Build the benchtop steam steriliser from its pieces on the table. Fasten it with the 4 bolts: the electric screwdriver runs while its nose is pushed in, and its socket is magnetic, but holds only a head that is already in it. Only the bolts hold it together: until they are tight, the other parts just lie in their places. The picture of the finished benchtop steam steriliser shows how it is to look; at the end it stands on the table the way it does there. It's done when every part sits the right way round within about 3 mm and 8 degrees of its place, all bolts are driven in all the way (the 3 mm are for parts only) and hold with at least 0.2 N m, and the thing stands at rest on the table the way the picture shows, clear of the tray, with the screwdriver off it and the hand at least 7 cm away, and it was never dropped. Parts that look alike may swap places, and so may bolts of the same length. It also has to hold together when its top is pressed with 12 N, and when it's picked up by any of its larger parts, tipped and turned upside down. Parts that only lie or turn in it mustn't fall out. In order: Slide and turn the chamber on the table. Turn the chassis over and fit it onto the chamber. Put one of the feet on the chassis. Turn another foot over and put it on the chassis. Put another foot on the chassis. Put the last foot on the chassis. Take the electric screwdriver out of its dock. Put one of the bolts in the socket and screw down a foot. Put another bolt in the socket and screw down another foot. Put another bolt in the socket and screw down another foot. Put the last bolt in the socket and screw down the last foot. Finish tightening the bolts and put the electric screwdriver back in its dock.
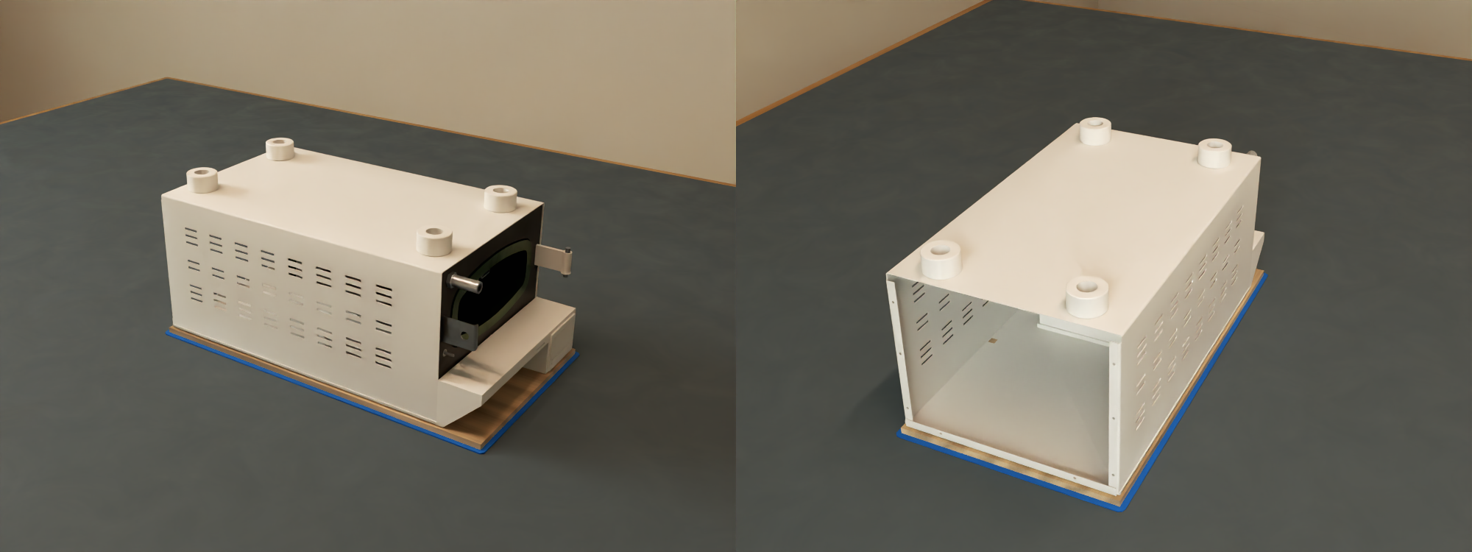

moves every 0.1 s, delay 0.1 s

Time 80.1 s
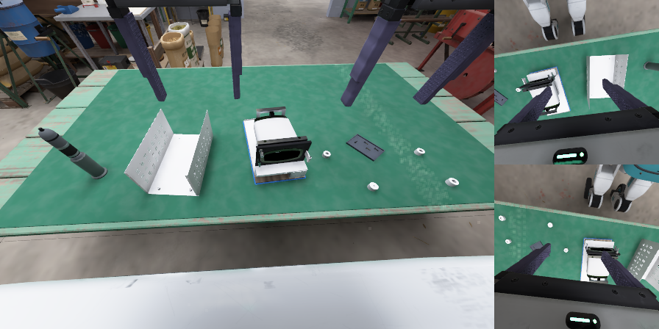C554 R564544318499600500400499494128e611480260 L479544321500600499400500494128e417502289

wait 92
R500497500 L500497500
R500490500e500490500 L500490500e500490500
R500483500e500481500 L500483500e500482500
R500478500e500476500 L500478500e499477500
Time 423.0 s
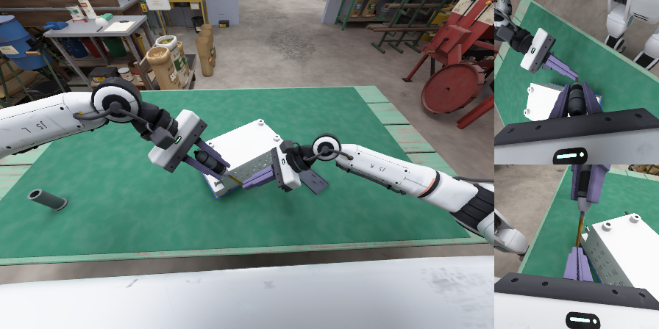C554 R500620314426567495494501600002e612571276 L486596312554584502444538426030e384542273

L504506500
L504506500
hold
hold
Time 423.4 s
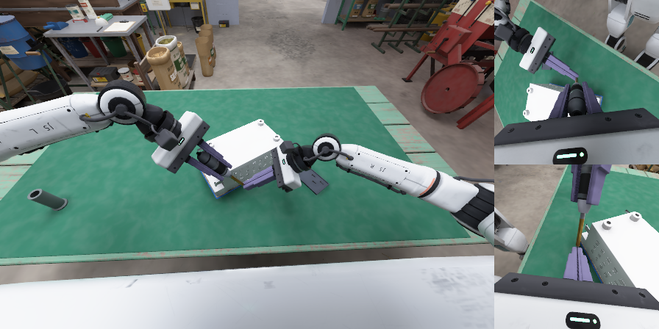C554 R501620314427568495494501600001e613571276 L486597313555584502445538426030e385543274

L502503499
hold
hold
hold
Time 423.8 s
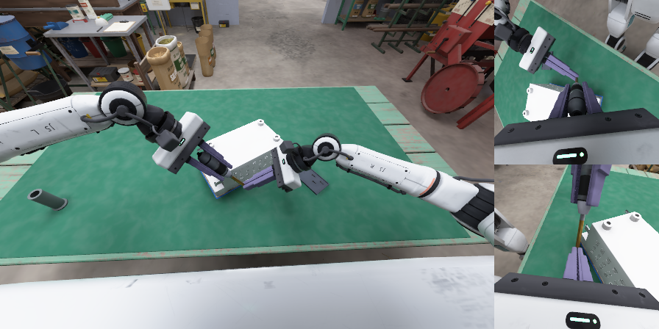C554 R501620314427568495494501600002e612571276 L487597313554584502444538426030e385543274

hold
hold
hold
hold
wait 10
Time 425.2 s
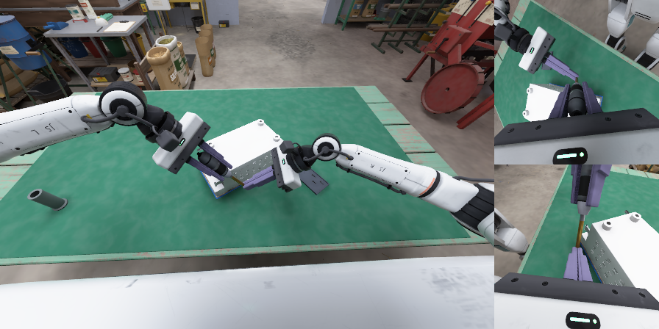C554 R501620314426568495494501600000e612571276 L487597313554584502444538426030e385543274

R497496500500500501520
L501501499
L500500499
R497497499501500502500 L500500499
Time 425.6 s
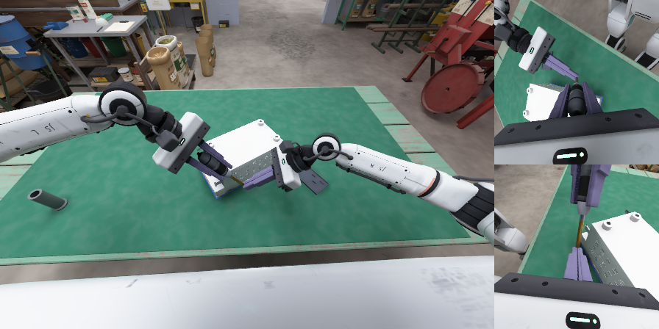C554 R500619314426567495494501600017e612571276 L487597312554584502444538426030e385543274

R500501499 L499499500
L498497500
L498497500
hold
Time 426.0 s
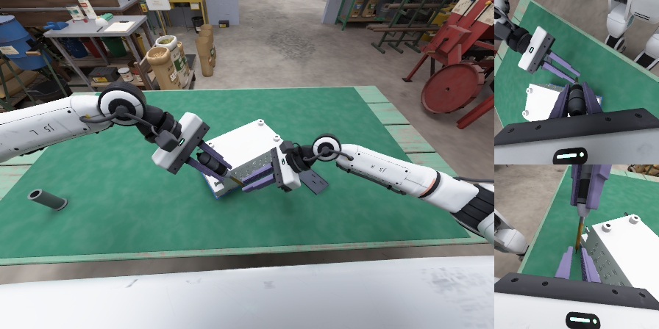C554 R500619314426567496494500600021e612571276 L486597312554584502444538426030e385543274

hold
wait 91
R502498500 L498497500
R509491500 L494489500
R518487501500501499500 L493481504500499502500
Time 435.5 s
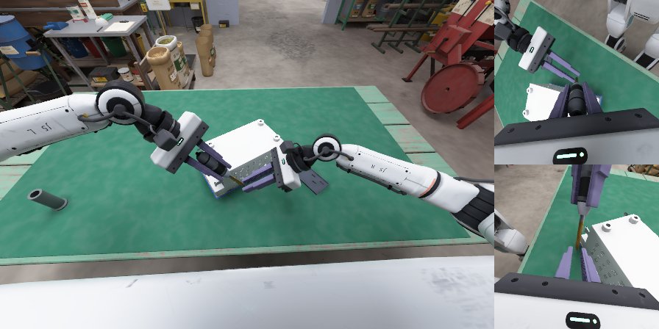C554 R501619314426567495494500600021e614570275 L485596312554584502444538426030e384542273

R525491503499503497500 L498477515499497506500
R529498505497505494500 L505475526498496509500
R531506508496508491500 L508474533498495511500
R533511509495511488500 L506473537498494512500
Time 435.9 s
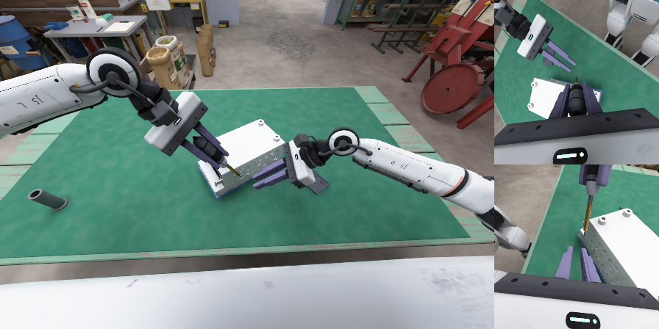C554 R512616316430572498501503600021e620565272 L485586320546589502444530423030e393534283

R533513509495511488500 L500475538498494513500
R532514509496511488489 L492481539498494514500
R533514509496511487500 L481492538499493515500
R533512509496511488500 L472501535499493516500e526483510
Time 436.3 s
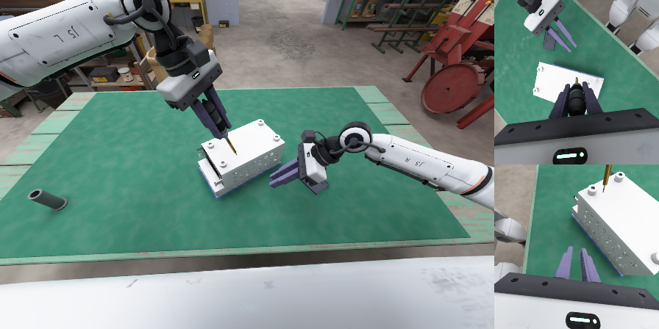C554 R526622320445583504519508598021e623561271 L484577337526597501447515417030e409524292

R534513508496512488500 L467507531498493515500
R535513508496512488500 L469508525498494513500
R534512508495511487500 L475508518499496510500
R534511507495511487500 L483505512500498506500
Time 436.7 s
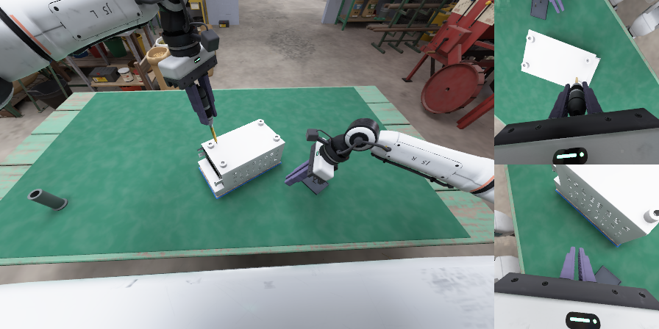C554 R542627324462592506538509592009e624559271 L471579350505600499453501412030e418521296

R534512506496511488500 L491502506501499503500
R535512507496511488500
R534512507496511488500
R532512507496511488500
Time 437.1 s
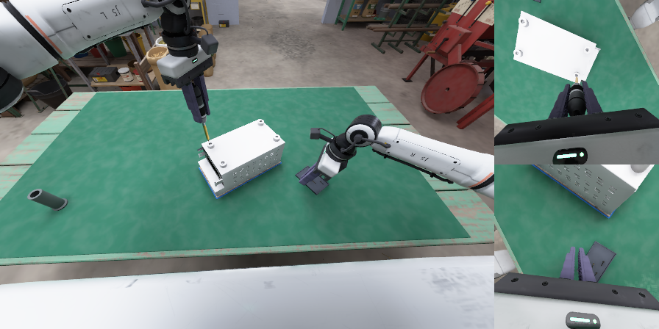C554 R557633327481598505554507584009e623558272 L468580352501600499454500411030e418521296

R530511506496510488500
R526509506496509490500
R519507505497507493500
R513504503499504495500e497497504
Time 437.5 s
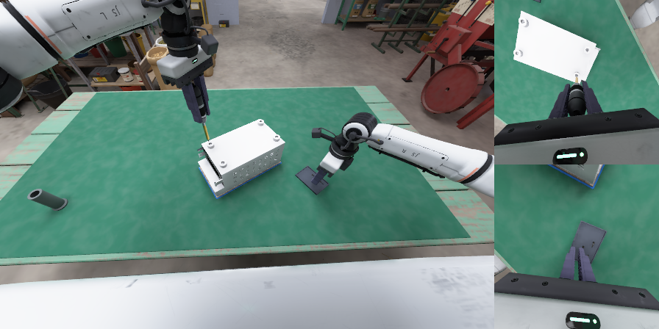C554 R569637330497600500567502575009e621559275 L468580352501600499454500411030e418521296

R507502501500502497500
R501500500
hold
hold
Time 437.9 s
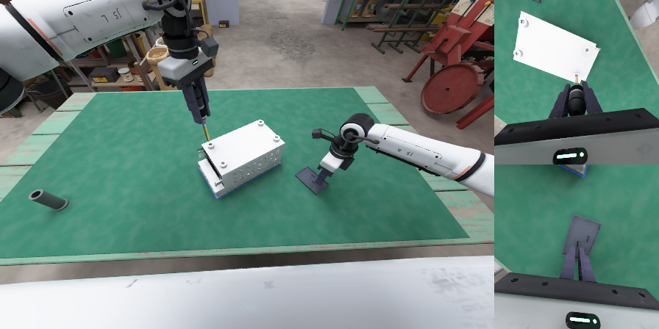C554 R572639331500600499569500573009e621559275 L468581352501600499454500411030e418522296

hold
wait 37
R500501500
R500503500500499500500
R500505500500498500500
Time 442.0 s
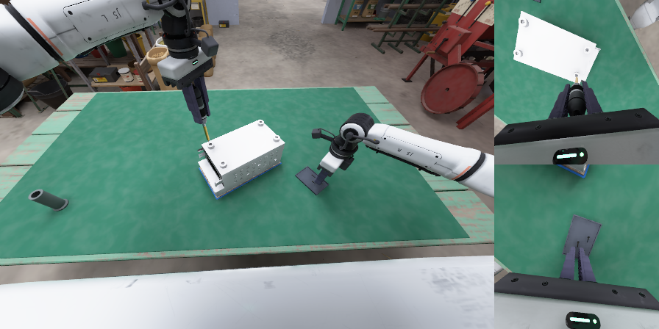C554 R571639331500600500568500573009e621559275 L468581352501600499454500411030e418522296

R500505500
R500504500500498500500
R500504500
R500505500500498500500
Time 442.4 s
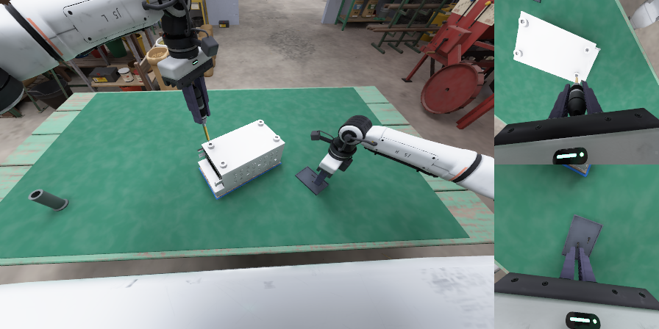C554 R571641331500600500566500575009e620559275 L468581352501600499454500411030e418522296

R500506500
R500505500500499500500
R500504500
R500504500
